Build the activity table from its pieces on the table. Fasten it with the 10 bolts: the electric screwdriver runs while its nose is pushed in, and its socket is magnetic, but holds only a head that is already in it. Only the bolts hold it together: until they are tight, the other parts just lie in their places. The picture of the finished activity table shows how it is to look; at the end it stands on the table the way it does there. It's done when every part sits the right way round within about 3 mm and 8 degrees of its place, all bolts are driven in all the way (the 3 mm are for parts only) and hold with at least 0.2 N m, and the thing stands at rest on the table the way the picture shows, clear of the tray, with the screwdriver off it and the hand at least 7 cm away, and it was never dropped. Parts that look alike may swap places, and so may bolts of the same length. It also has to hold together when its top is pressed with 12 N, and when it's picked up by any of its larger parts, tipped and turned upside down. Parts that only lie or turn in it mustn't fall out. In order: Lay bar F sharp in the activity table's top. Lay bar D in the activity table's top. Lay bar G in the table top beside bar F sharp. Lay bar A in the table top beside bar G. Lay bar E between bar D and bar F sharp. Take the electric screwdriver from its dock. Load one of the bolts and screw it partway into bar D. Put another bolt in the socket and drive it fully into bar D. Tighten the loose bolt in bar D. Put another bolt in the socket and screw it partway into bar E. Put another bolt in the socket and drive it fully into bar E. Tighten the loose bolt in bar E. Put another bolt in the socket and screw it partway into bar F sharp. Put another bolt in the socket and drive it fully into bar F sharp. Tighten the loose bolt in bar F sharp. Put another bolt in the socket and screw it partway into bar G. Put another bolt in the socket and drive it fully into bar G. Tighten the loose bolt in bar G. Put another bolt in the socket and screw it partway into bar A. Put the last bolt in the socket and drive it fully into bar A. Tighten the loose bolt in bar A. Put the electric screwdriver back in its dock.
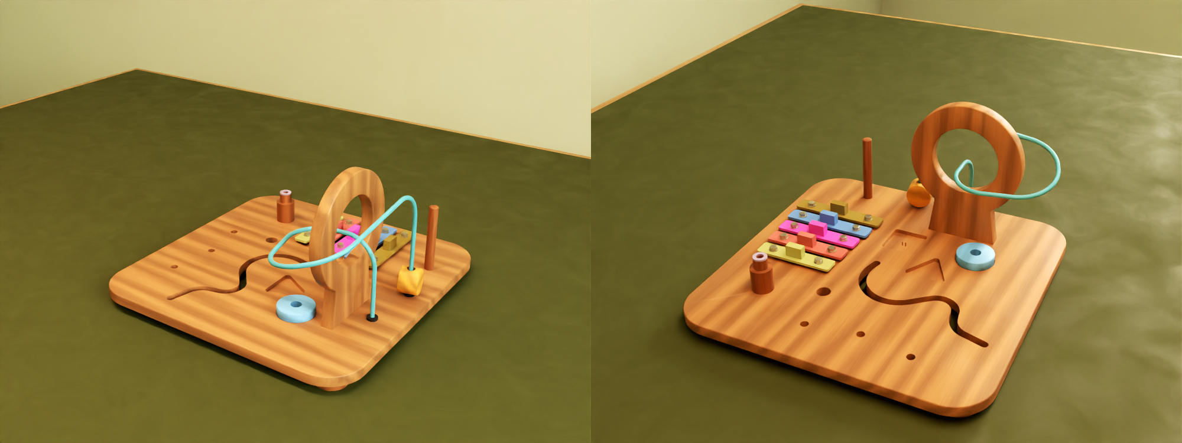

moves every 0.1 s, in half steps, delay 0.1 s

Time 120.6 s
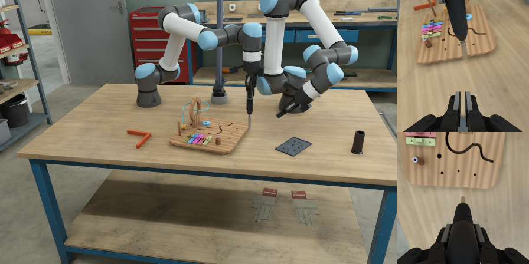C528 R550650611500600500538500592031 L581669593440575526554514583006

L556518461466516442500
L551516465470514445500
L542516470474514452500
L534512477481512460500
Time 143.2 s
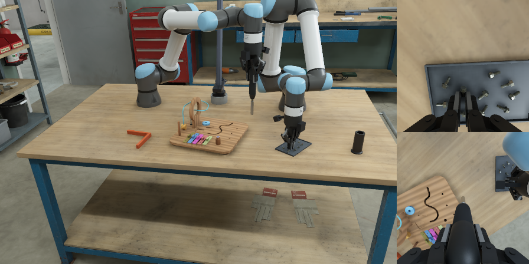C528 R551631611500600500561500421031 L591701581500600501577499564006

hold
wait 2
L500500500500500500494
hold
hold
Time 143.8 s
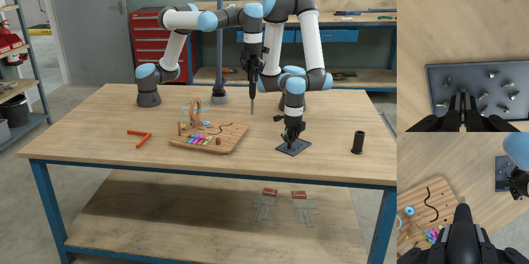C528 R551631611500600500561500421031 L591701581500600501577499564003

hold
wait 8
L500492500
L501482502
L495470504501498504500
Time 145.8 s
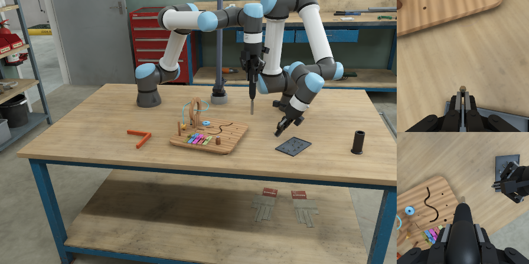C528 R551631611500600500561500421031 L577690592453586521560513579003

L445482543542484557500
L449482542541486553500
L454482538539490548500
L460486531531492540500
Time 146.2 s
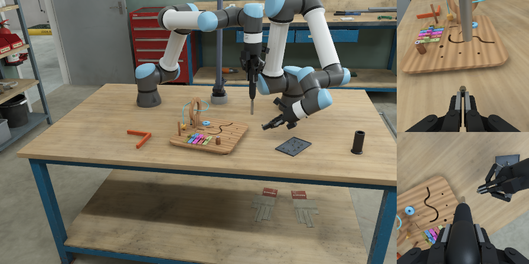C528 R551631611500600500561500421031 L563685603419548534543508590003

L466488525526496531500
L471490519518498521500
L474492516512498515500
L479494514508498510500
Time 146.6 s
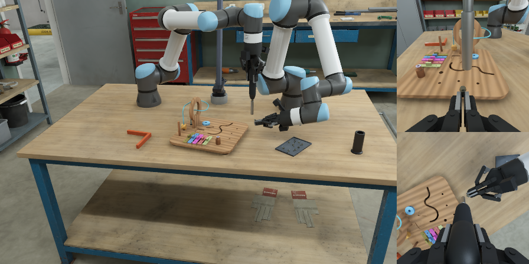C528 R551631611500600500561500421031 L556683608411526538539501592003

L483494511
L488496507503500501500
hold
hold
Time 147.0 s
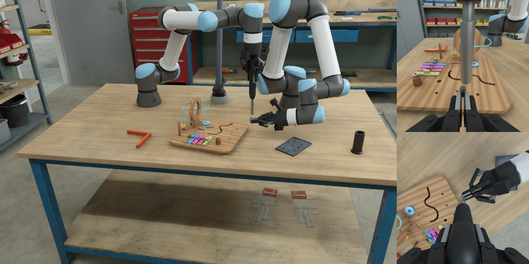C528 R551631611500600500561500421031 L553682610410522538539499592003

L500500500
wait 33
R500500500
R494506500499500503500
R492510501497500503500
R496510501
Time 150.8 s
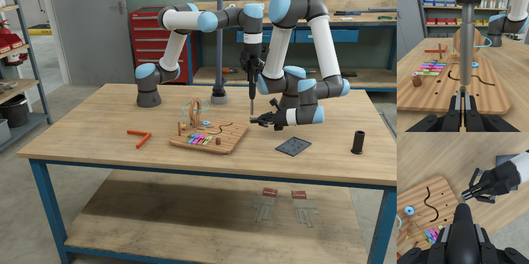C528 R550632611499600499561500421031 L553682610410522538539499592003

R498506501 L500498500
R500506500
R500506500
R500506500
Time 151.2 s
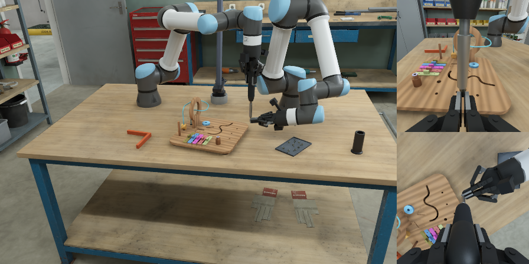C528 R550635611498600498561500421031 L553681610410522538539499592003

hold
R500504500
hold
R500504500
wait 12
R501502502
R503500503
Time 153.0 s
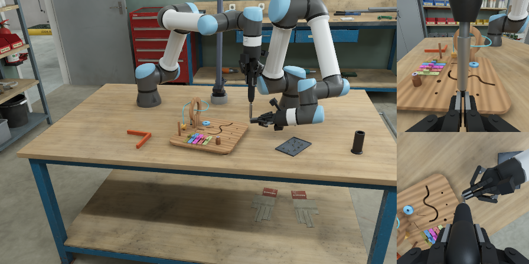C528 R550635611498600498561500421031 L553682610410522538539499592003

hold
R501502502
R500502500500500500500
R500502500500502500500
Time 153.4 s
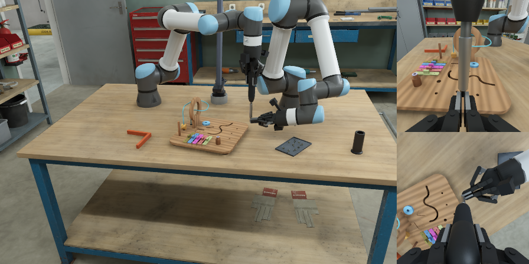C528 R550635612498600498561499421031 L553682610410522538539499592003

R500504500500516500500
R499502498500532500500
R500502500500538500500
R498504501500540500500
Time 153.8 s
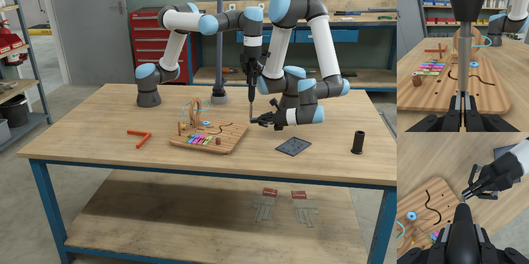C528 R550635611498600498545500411031 L553682610410522538539499592003

R499502503497540499500
R499502503499540498500
R501502502500538500500
R500502500500538500500
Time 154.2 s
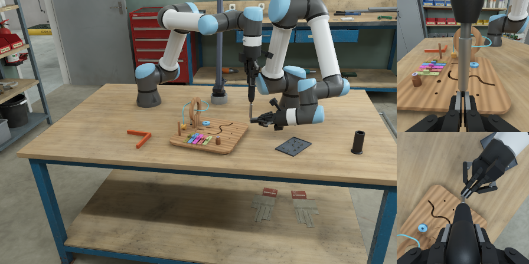C528 R550635612498600499521499402031 L553681610410522538538499592003

R499498503497540499500
R498498501497540499500
R500498500498538501500
R500498500500538500500
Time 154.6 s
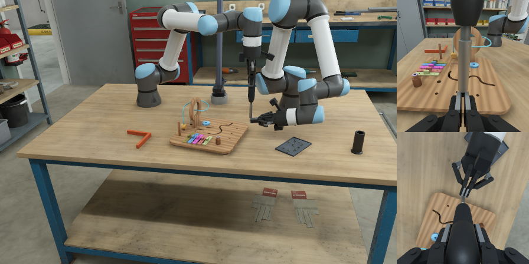C528 R550635612498600499488498401031 L553681610410522538538499592003

R501498502498540501500
R501500502498540501500
R501500502498538501500
R500500500498536501500
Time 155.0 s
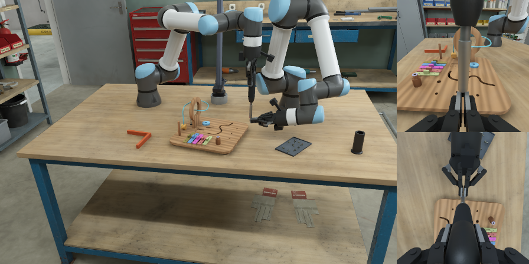C528 R550635612498600499462498407031 L553681610410522538539499592003

R500500500498522501500
hold
R500502500498494501500
R499502498500486500500
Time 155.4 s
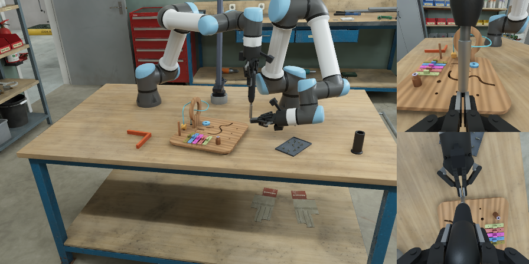C528 R550636613498600498452498412031 L553682610410522538538499592003

hold
R500502500498496501500
hold
hold
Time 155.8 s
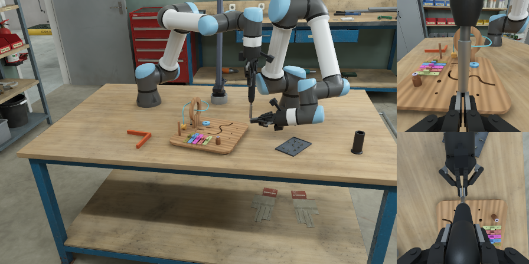C528 R550636613498600498456498410031 L553682610410522538538499592003

hold
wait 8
L500500500501500502514
L500500500501500502506
hold
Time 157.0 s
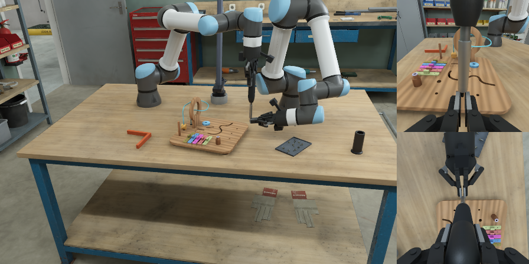C528 R550636612498600498456497410031 L553682610410521538538499592018

R500496500500500500500
hold
hold
hold
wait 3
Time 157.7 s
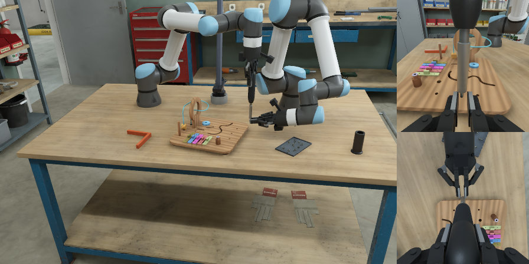C528 R550636612498600498456497410031 L553682610410521538538499592012

hold
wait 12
R500494500 L504500499
R500484500 L515500495
R496474499 L528500488497502497500
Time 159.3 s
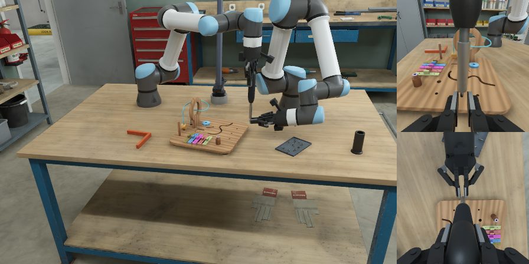C528 R550636612498600498456497410031 L553682610410521538538499592012

R487472498500502500500 L540502481489502493500
R468482494500506500500 L547506477477504489500
R445500490502512499500 L545510473463510479500
R423512487502516499500 L543514472451516471500
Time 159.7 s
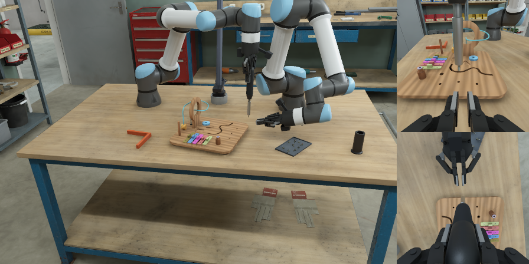C528 R546631612498600498455497411031 L561682606411528537540506591012

R410518488499518498500 L542514470446520468500
R402520487499518498500 L542516470447522466496
R397520486500520500500 L542516470449526465500
R399518485501520502500 L542514470450530463500
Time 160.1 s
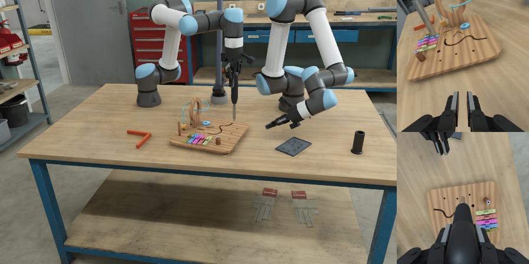C528 R528635609499600499443499418031 L571686600426559532556528578004

R403518486501518502500 L544514469452532462500
R399520485500518500500 L544514469456534461500
R401520485500520500500 L544514469460536461500
R401520485500520500500 L544514469462538459500
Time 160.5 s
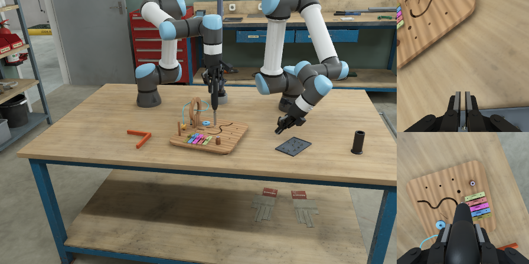C528 R506640606499600500432499427031 L581689593451584522579533551006

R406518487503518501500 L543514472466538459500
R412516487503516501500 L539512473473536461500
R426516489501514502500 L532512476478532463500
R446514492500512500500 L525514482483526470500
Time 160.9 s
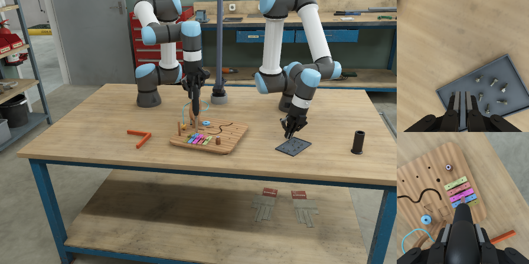C528 R485645603499600501422500437031 L590692587481598509597517520006

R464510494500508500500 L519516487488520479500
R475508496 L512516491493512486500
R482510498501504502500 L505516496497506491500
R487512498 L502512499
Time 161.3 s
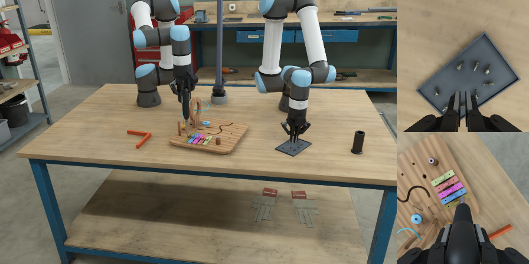C528 R475648602500600501418500442031 L595696583499600501600501503006

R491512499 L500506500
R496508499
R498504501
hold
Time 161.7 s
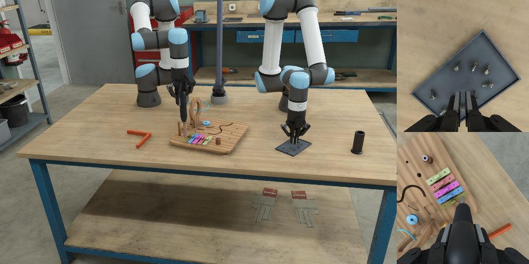C528 R473650602499600501418500443031 L595697583500600501600500503006

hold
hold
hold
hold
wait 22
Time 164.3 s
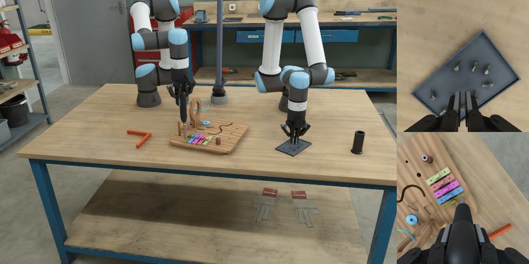C528 R473651602499600501418500443031 L595697583500600501600500503006

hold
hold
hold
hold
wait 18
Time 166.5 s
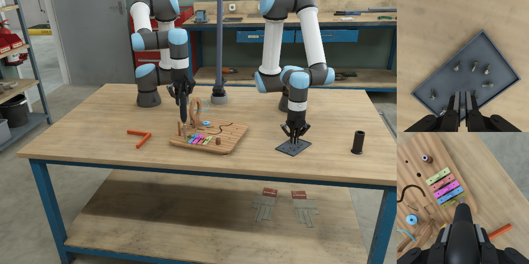C528 R473651602499600501418500443031 L595697583500600501600500503006

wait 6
R500500500 L501500502500498500500
R501504502 L503500503500490500500
R501506502 L504500505500474500500
R500506500 L506500506500458500500
R500504500 L507500508500446500500
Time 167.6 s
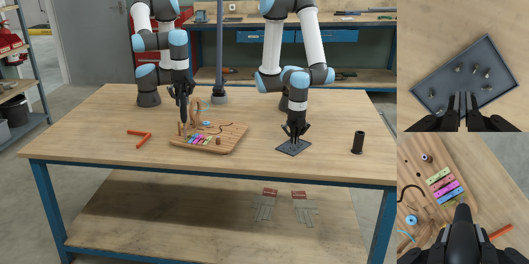C528 R473652602499600501418500443031 L596697584500600501598500522006

R500502500 L508500510500438500500
R500502500 L509500512500436500500
R500504500 L510500511500436500500
L510500509500436500500
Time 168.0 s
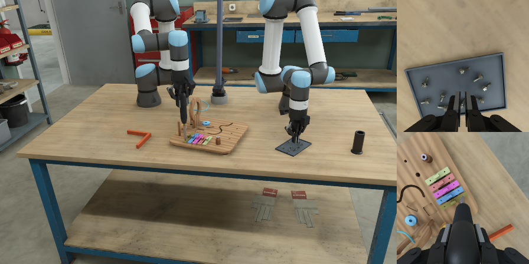C528 R473652602499600502418500443031 L597697586500600501581500559006

L508500510500434500500
L509500512500436500500
L510500511502436499500
L510500509502436499500
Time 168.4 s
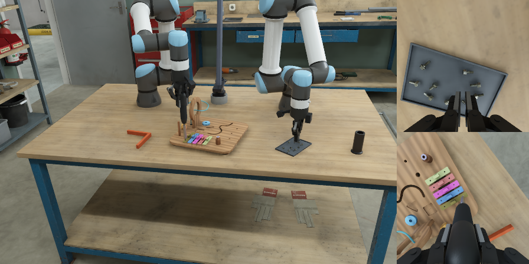C528 R473653602499600502418500443031 L599697589500600501543500590006

L508500510500434500500
L509500512500436500500
L509500512500436500500
L510500511500434500500
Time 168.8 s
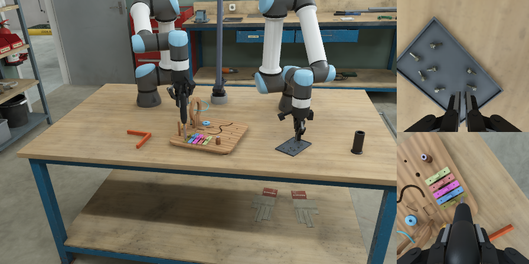C528 R473653602499600502418500443031 L601697591500600501495499600006

L510500509500436500500
L508500510500436500500
L509500512500436500500
L508500510502442499500
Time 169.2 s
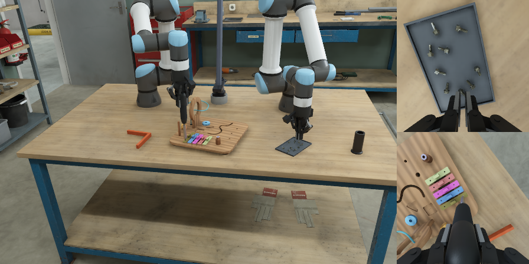C528 R473653602499600502418500443031 L603697594500600501448499586006

L507498508502450499500
L506498506499462498500
L503500503499474498500
L501502502500486500500
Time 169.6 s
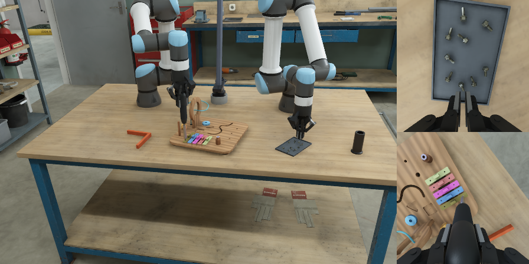C528 R473653602499600502418500443031 L605697595500600501423500563006

hold
hold
L500500500500500500500
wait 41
L501504502500496500500
R502502499 L501510502500494500500
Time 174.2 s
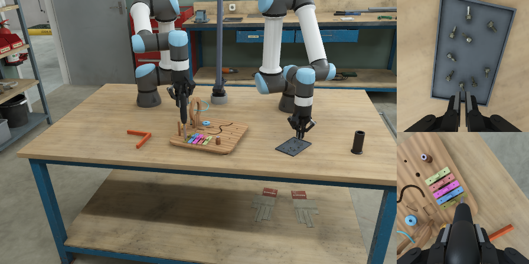C528 R473653602499600502418500443031 L605697595500600501420500560006

L501512502500496500500
R502502499 L500512500500498500500
R501502497 L500510500500498500500
L500508500
